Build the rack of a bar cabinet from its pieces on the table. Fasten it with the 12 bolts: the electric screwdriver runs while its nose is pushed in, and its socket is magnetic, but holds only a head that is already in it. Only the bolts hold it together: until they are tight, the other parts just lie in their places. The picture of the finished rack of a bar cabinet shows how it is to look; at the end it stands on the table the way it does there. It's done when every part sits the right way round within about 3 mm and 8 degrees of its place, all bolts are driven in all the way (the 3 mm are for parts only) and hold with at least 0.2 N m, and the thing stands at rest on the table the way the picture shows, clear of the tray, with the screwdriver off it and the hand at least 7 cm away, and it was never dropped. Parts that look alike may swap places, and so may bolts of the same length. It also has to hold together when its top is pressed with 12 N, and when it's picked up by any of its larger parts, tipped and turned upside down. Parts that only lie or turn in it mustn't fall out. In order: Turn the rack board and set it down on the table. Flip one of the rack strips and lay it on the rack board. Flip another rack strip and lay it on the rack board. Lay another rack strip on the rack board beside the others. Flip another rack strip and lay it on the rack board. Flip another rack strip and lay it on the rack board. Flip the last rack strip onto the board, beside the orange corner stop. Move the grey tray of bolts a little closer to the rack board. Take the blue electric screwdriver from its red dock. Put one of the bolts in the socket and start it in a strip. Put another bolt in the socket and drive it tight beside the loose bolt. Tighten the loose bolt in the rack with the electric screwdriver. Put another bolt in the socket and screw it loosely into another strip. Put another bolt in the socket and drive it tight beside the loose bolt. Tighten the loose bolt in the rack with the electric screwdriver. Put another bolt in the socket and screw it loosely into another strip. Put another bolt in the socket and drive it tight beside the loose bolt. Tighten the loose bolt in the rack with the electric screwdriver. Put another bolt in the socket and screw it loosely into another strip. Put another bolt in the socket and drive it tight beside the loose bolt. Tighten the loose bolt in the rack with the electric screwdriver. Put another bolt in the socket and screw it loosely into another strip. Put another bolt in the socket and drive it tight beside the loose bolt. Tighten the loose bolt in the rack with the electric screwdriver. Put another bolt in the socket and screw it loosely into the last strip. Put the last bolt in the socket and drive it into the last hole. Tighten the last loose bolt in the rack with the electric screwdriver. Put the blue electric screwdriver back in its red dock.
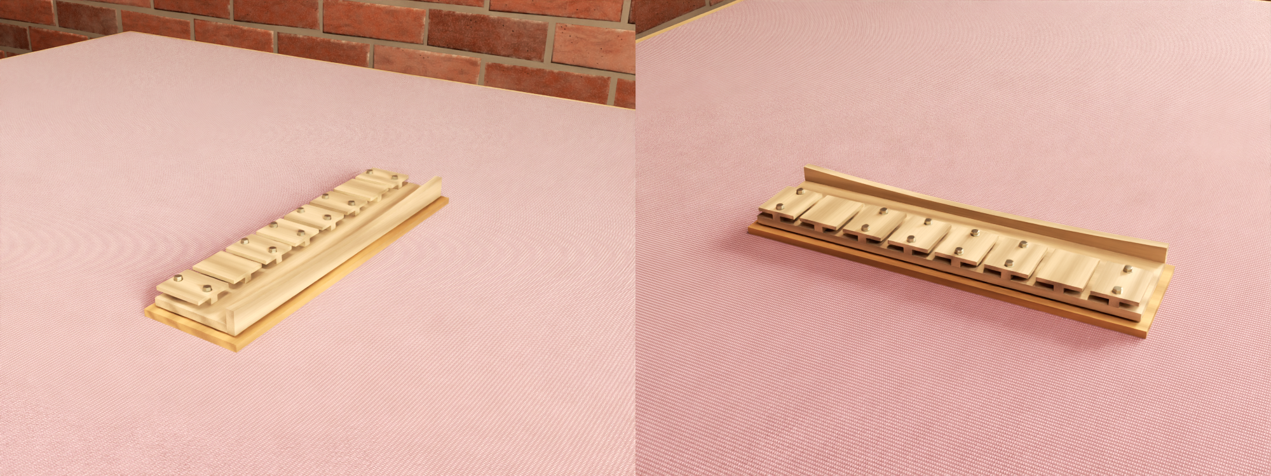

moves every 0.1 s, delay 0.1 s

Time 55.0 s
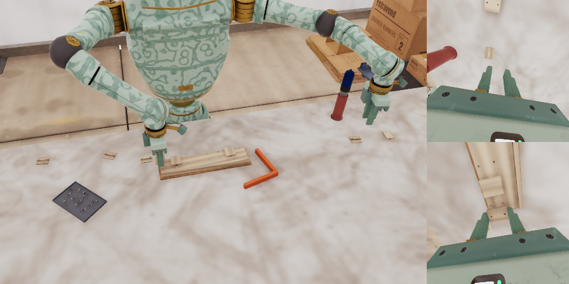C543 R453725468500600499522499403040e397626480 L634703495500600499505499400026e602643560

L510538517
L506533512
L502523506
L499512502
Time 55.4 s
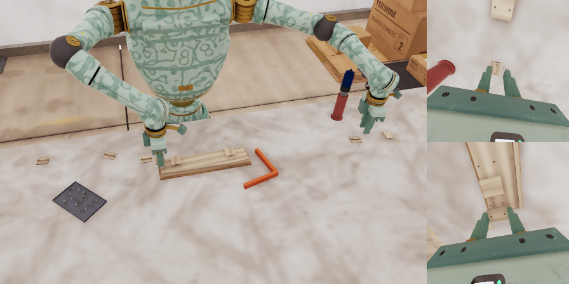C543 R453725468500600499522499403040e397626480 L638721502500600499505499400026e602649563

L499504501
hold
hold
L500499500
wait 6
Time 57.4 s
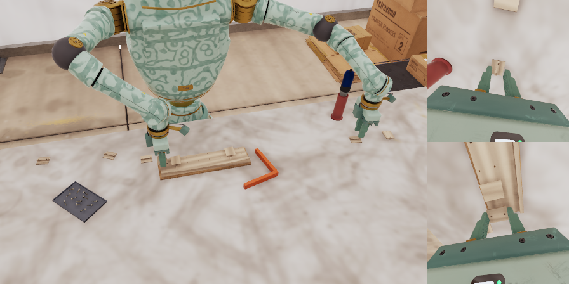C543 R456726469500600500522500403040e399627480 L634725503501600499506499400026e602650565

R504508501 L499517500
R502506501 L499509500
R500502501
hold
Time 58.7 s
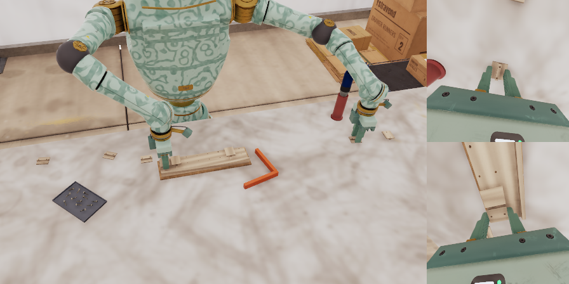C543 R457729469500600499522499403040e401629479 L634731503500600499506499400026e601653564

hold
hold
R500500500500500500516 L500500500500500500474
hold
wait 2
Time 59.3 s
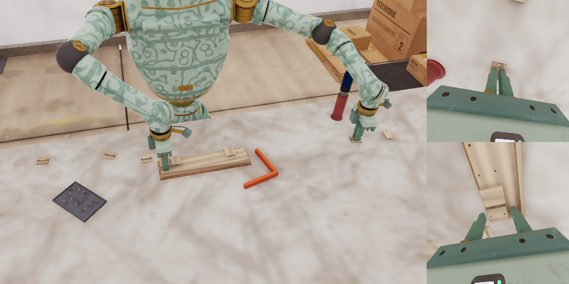C543 R457729469500600499522499402056e401630479 L634731503500600499506499400006e601653564

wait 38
R500499501 L500499501
R500496501 L500496501
R500491500 L500492500
R500484500 L499485500
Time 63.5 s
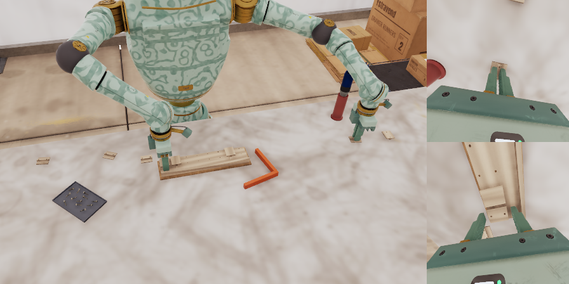C543 R457728469500600499522499403056e401629479 L634731503500600499506499400006e601653564

R500482501500501499505 L496481500500500501500
R501485501501503496500 L487484499499501504500
R503491502502506492497 L475489497498502507500
R506492504504509487500 L461491495497503512500e502493508
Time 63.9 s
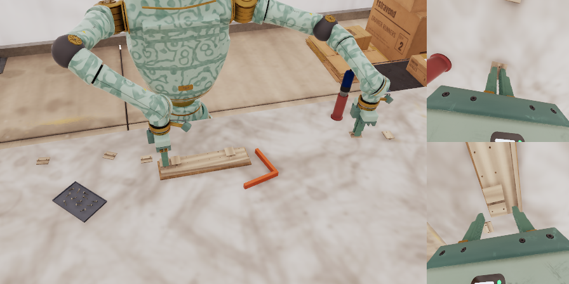C543 R457722469502600500520499402061e398625480 L631725502498600498506498400006e603650566

R507491506505511484500 L450490494496503515500
R507489506506512483500 L445487494496503517500
R507489506508511483500 L446488494496504517500
R508489505508511482500 L446488493495504517500
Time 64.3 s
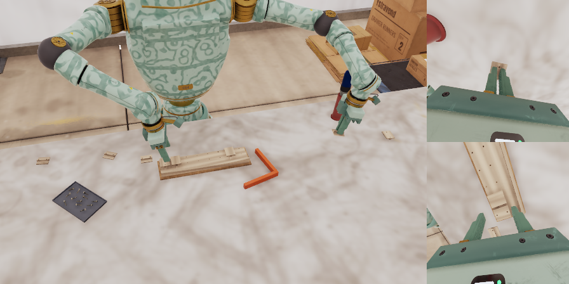C543 R460718471524597505505503400058e386629482 L612720500479598494502494400006e604647570

R508489505509511483500 L445487493495504517500
R508488506510511483500 L444486492495504517500
R508487505510511483500 L444486491494503517500
R507488504511510484500 L445487492494503517500
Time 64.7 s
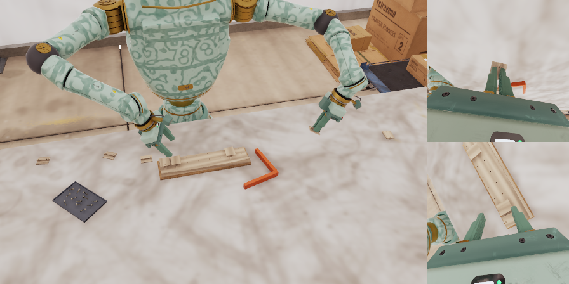C543 R465713474549586511491518402058e374636487 L588714497456589489498487401006e604648572

R507488505511509484500 L445487493494503517500
R507487505512509484500 L444487493494503517500
R507486505513508484500 L444487492493503517500
R506486505513507484500 L445487492493503516500
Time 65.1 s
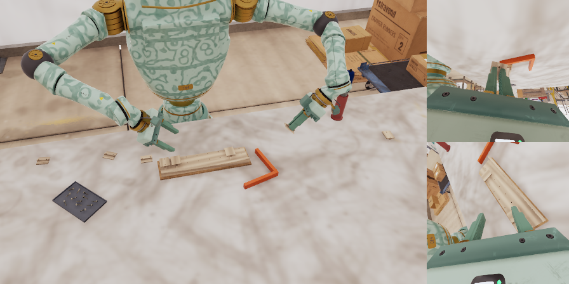C543 R468708475567572515484534407058e366644492 L567709494438577485498479402006e603650572

R506487505513507484500 L446486493493502516500e497508493
R506487505514506484500 L445486493493502517500
R506486505515506484500 L445488493493502517500
R505486505515505484500 L446488493493502516500
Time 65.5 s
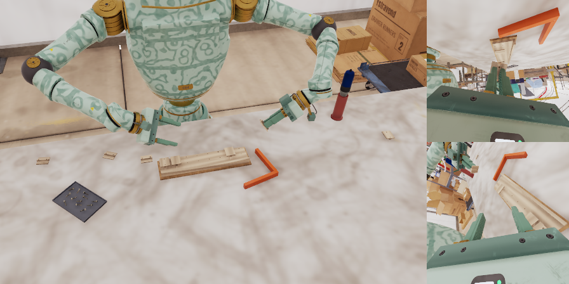C543 R471702477584551519484555418058e362653497 L544703491421558481500469405006e602654569

R505487505515504484500 L447485494492501516500
R506487506515503484500 L448484494492501516500
R507486506516502484500 L448483494492501516500e482535491
R507485506515501485500 L448483494492500516500e475545493
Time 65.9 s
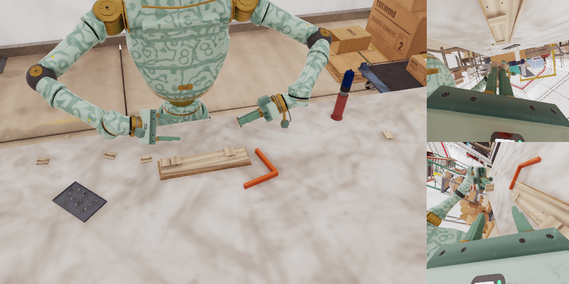C543 R474695479595522521496577436058e361663502 L518696488408533478507459409006e598663564

R510485507513501487500 L449484494493500516500
R516488508508501492500 L455486495493500514500e472536491
R521491509503500497500 L463489496494500512500
R518495507 L473493497496499509500e477526497
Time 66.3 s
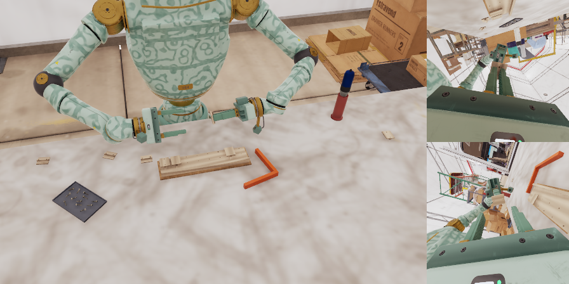C543 R478689482598501522510587451058e363670504 L497690485403510477516452414006e587680560

R512498504 L484496498498499505500
L493498500499500502500
hold
R500500501
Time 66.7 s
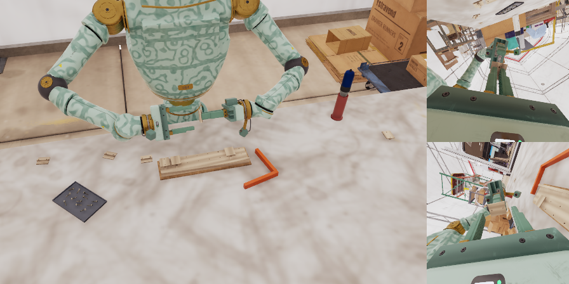C543 R484688484598501522510587452058e367672503 L489687484403500476521450416006e580687559

hold
hold
hold
L500499500
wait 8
R502499501
R511499503
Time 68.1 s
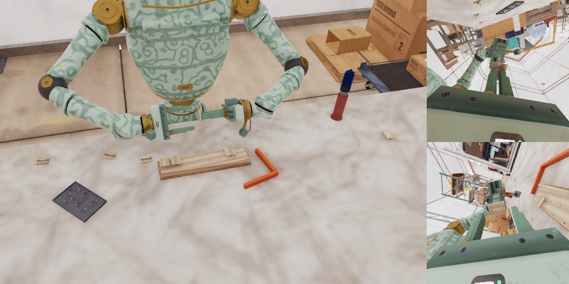C543 R484688484598501522510587452058e366672503 L489687484403500476520450416006e580687559

R518499504
R514499503
R506500502
R501500501
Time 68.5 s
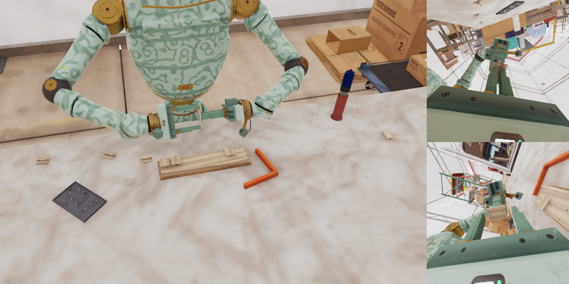C543 R489688485598501522510587452058e370673501 L489687484403500476520450416006e580687559

hold
R500499500500500500460
R500499501500500500460
R500500501500500500460
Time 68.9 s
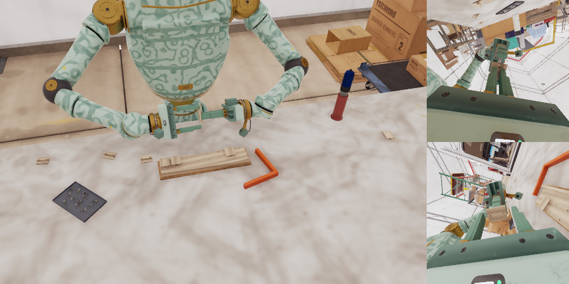C543 R490688485598501522510587452047e370673501 L489687484403500476520450416006e580687559

R499500500500500500490
R500500500500500500490
R500500500500500500490
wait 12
L500499501500500501520
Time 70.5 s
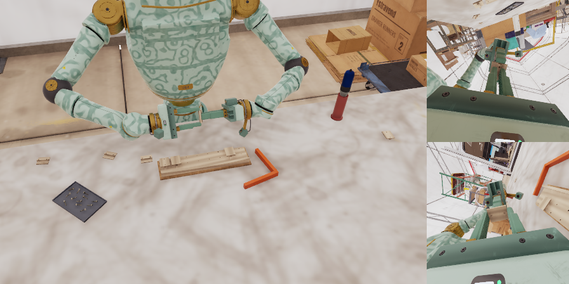C543 R489688485597500522511587452040e371673501 L489687484403500476520450416006e580687559

hold
L500500501500500500500
hold
hold
L503499501
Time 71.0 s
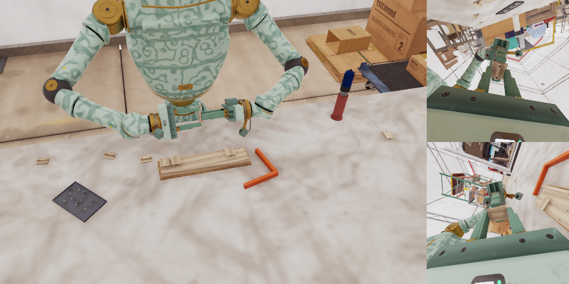C543 R489688485598501522510587452040e370673501 L489687484403500476521450416026e580687559

L507499501
R498499500 L512500502
R496499500 L514500505e502503511
R496499500 L508500512
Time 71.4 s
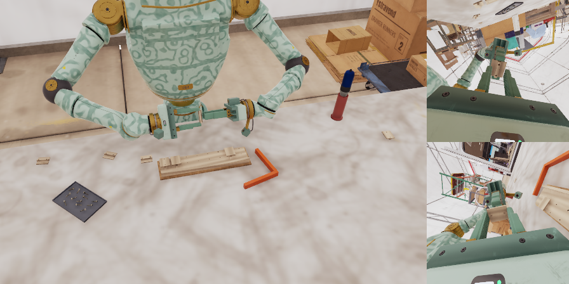C543 R489688485598501522510587452040e370673501 L491687484403500476521450416026e582686560

R497500500 L500500520e501505518
L493500530
L490500539
L491499540
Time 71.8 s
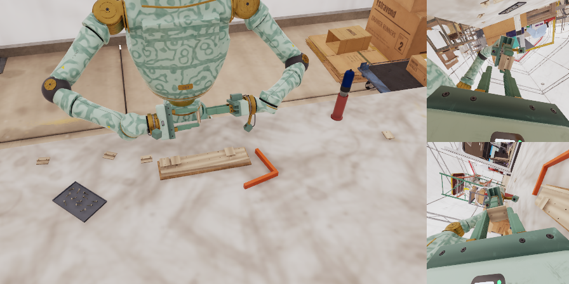C543 R488688484597500522511587452040e369673501 L492688493403500476521450416026e583688568

L492498536
L494499525
L496500517
L498500509
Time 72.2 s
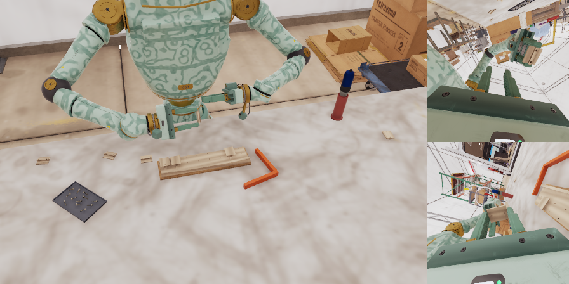C543 R488688485597500522511587452040e370673501 L489687507403500476521450416026e586687579

hold
hold
hold
hold
B500502500
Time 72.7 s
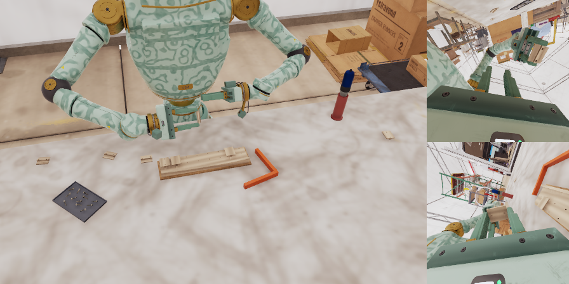C543 R488688484598501522510587452040e370673501 L489687509403500476521450416026e586686580

B500510500
B500522500
B500534500
B500543500
